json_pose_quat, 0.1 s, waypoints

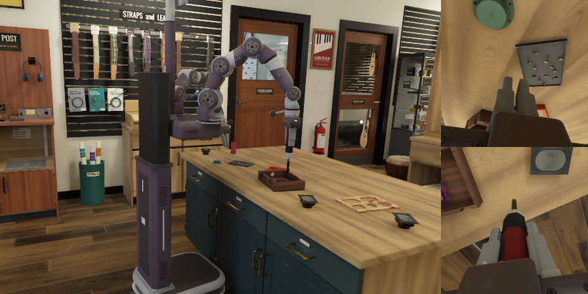R 329 -456 272, 0 0 -100, -40 -92 0, 31. L 480 272 124, 3 -43 -90, 100 7 0, 8. Base. Camera -827 -1605 554, 55 81 -19, 83 -55 3
{"right": {"position": [0.329, -0.456, 0.272], "rotation": [0.001, 0.979, -0.202, -0.002], "gripper": 0.031}, "left": {"position": [0.480, 0.272, 0.124], "rotation": [0.162, 0.664, 0.715, -0.149], "gripper": 0.008}, "base": [0.000, 0.000, 0.000]}

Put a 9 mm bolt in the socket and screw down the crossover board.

{"right": {"position": [0.330, -0.460, 0.272], "rotation": [0.002, 0.979, -0.202, -0.003], "gripper": 0.000}, "left": {"position": [0.481, 0.269, 0.124], "rotation": [0.161, 0.664, 0.715, -0.147], "gripper": 0.009}, "base": [0.018, -0.024, -0.088]}
